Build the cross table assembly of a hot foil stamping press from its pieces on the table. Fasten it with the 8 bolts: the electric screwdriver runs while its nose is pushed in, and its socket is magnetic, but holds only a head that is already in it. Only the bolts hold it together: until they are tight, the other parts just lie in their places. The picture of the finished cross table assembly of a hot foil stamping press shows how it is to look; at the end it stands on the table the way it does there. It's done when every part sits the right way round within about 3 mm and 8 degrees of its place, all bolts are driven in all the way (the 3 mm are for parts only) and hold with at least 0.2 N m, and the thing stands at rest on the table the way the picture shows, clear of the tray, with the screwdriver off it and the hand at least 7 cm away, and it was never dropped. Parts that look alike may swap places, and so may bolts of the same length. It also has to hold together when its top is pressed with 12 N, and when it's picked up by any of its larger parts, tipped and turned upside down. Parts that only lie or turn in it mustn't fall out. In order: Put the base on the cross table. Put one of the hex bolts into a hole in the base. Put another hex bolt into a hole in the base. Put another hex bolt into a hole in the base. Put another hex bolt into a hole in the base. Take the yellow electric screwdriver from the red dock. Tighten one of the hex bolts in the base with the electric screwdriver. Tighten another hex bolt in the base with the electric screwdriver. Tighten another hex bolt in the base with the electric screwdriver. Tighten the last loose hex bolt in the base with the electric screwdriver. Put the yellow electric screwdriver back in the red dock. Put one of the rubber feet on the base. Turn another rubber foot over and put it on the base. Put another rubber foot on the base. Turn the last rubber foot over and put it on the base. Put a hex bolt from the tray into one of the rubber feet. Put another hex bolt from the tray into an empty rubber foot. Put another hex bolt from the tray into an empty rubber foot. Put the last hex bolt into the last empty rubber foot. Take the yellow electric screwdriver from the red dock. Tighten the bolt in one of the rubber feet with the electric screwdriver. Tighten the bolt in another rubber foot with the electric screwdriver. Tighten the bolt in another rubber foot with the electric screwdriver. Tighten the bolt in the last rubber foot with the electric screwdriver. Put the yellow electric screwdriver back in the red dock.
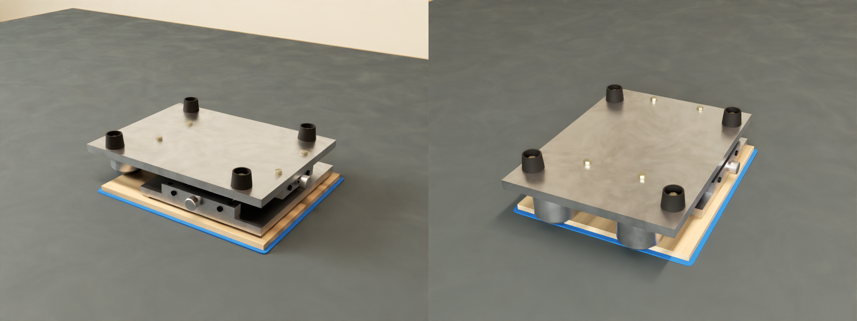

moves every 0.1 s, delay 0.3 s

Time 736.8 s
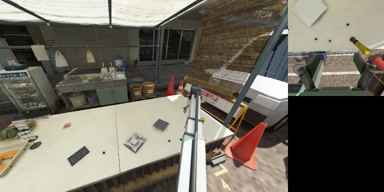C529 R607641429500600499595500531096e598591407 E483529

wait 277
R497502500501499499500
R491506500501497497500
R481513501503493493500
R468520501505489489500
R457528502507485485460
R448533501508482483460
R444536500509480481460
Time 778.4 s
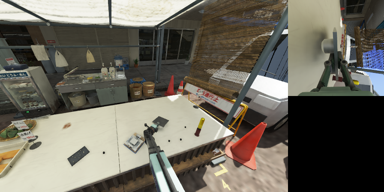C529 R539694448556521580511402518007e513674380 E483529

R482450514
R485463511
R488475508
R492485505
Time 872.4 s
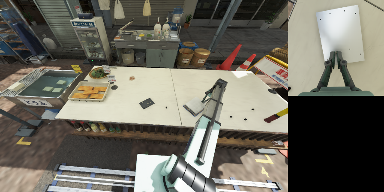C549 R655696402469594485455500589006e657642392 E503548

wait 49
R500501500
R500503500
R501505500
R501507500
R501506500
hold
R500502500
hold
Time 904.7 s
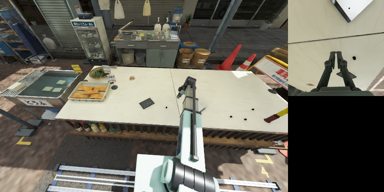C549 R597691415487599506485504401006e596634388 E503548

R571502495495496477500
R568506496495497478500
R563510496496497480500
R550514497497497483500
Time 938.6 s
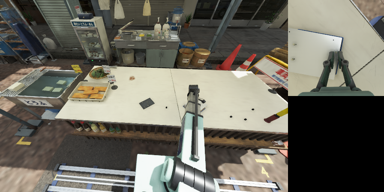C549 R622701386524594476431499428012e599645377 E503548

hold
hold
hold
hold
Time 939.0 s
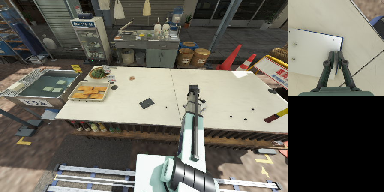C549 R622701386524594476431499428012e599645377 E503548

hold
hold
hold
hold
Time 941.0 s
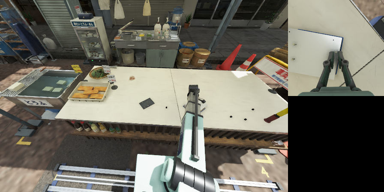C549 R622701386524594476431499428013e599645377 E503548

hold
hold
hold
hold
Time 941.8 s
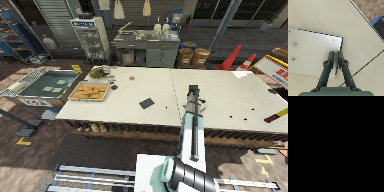C549 R622701386524594476431499428013e599645377 E503548

hold
hold
hold
hold
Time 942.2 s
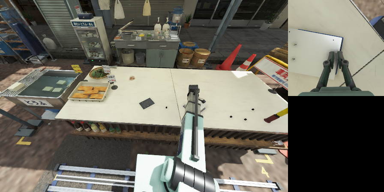C549 R622701386524594476431499428013e599645377 E503548

hold
hold
hold
hold
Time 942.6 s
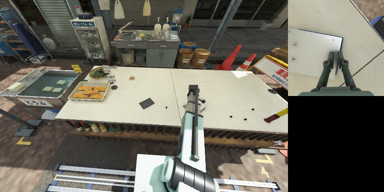C549 R622701386524594476431499428013e599645377 E503548

hold
hold
hold
hold
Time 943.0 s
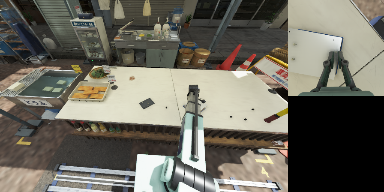C549 R622701386524594476431499428013e599645377 E503548

R500499500
R500495500
R498490501501499501500
R491482503502499503500
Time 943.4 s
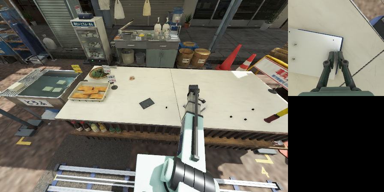C549 R622701386524594476431499428013e599645377 E503548

R481477505503497506509
R465477509505496511500
R451481513507494514500
R440488516509493517500
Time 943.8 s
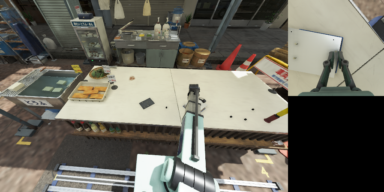C549 R621697386523595477432499427012e598640376 E503548

R434493517510492518500
R431497518510492519500
R431499519510492520500
R431500519510492520500
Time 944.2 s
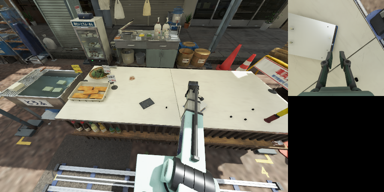C549 R603691391508599487438495422022e590634375 E503548

R431501519510492520500
R430502519511492520500
R430503519511492520500
R430504519511492520500
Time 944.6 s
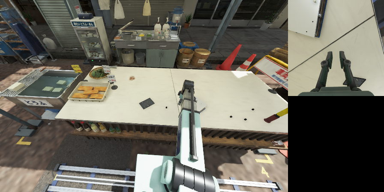C549 R585691396490599496445492417022e581634374 E503548

R430506519511492520500
R430508518510492520500
R431510518510492520500
R432512518510492520500
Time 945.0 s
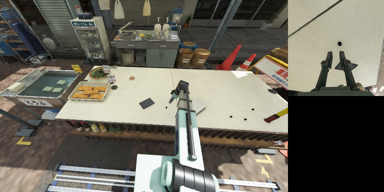C549 R560692403467594507456491411022e573637375 E503548

R432514519511492520500
R432515519511492520500
R433517518511492520500
R437520517510492519500
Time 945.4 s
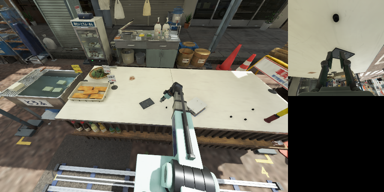C549 R539695408448584513466493406021e564645377 E503548

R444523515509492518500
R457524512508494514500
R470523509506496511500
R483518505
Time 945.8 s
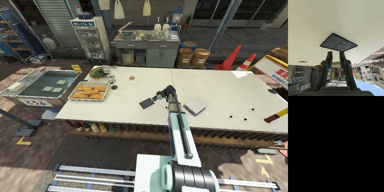C549 R521700413432572515475497403021e555656380 E503548

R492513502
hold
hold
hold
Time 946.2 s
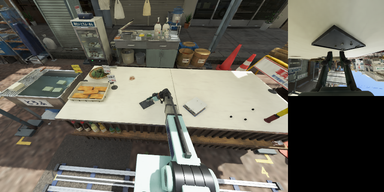C549 R511707416424563516479500402021e552665383 E503548

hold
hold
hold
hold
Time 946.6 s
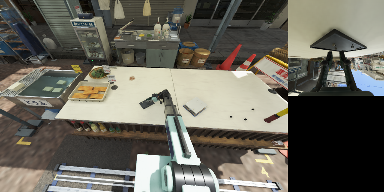C549 R511708416424562516479501402021e552666382 E503548

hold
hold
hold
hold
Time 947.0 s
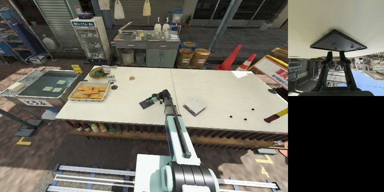C549 R511708416424562516479501402021e552666383 E503548

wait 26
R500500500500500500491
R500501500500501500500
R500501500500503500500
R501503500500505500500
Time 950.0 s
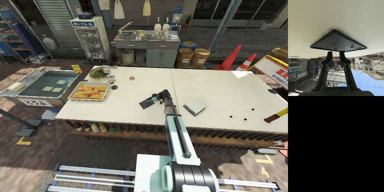C549 R511708416424562516479501402021e552666382 E503548

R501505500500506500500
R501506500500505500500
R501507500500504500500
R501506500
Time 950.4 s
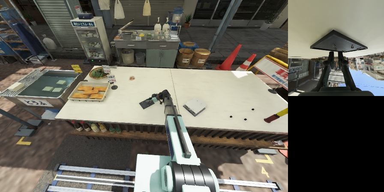C549 R511709416424562519475500403012e552666381 E503548

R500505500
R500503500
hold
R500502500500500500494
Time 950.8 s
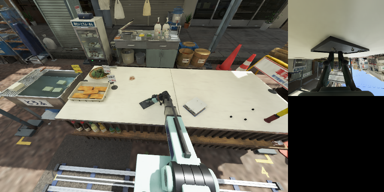C549 R511711416425562522472500404012e552668379 E503548

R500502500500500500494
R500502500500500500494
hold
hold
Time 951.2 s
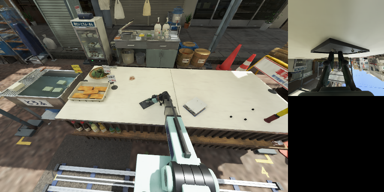C549 R511711416425562522472501404006e552668379 E503548

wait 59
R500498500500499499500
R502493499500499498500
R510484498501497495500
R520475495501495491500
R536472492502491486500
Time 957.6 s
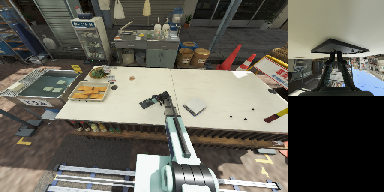C549 R512710416425563522473501404006e552668379 E503548

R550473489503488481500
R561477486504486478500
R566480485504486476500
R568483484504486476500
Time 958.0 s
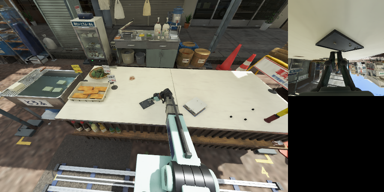C549 R523702413434573517482507402006e556657379 E503548

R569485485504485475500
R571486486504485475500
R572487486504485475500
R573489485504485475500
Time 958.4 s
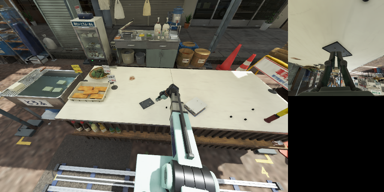C549 R541697409450586512498513401006e565645377 E503548

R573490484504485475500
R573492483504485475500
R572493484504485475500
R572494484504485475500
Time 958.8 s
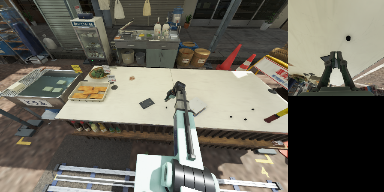C549 R566692404475596510520516403006e573637374 E503548

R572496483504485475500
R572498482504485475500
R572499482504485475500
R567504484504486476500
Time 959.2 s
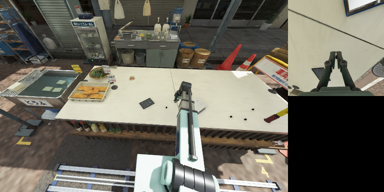C549 R586691399496599512537513408006e581633368 E503548

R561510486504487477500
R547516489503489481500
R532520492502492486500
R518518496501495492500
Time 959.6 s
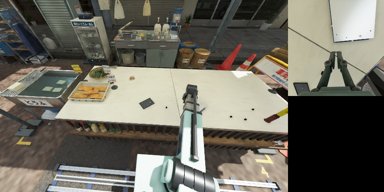C549 R607691394519597518553505415006e587635360 E503548

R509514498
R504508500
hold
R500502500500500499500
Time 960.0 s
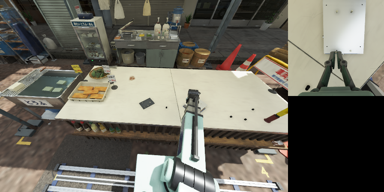C549 R615697392529594521559500419006e589641357 E503548

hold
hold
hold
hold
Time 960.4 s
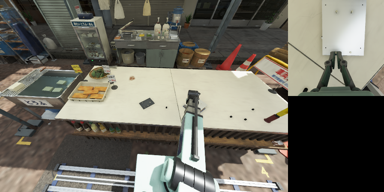C549 R616698392530593521559499419006e589642357 E503548

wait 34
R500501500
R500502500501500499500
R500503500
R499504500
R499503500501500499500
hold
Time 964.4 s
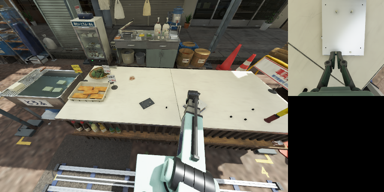C549 R615698392530593521559499419006e589643356 E503548

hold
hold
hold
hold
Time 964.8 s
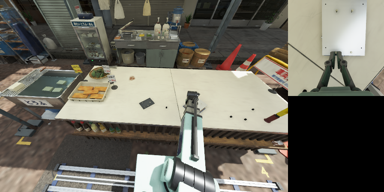C549 R615699392531592522559500419006e588644356 E503548

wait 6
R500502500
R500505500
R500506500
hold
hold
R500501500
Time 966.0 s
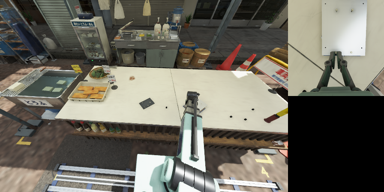C549 R615700392531592522559500419006e588645356 E503548

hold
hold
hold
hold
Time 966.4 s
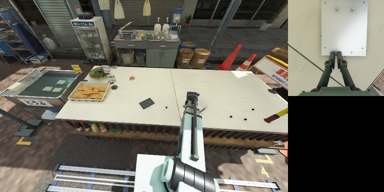C549 R615701392531592522559500419006e588645356 E503548

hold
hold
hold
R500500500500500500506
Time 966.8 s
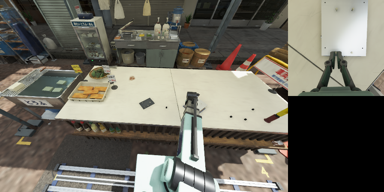C549 R615701392531592522559499419006e588645356 E503548

hold
hold
hold
hold
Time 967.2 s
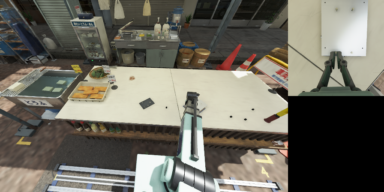C549 R615701392531592522559499419012e588645356 E503548

hold
hold
hold
hold
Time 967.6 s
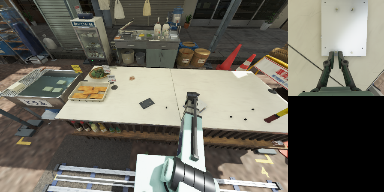C549 R615701392531592522559499419013e588645356 E503548

hold
hold
hold
hold
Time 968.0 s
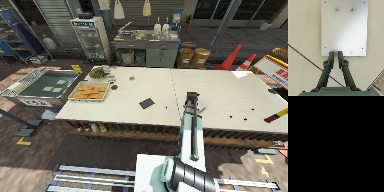C549 R615701392531592522559499419013e588645356 E503548

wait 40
R500498500
R500495500
R500491500
R500488500
R500487500
R500488500
R500491500
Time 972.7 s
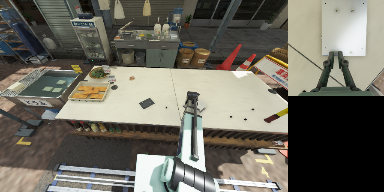C549 R615699392531592522559499419013e588643356 E503548

hold
hold
hold
hold
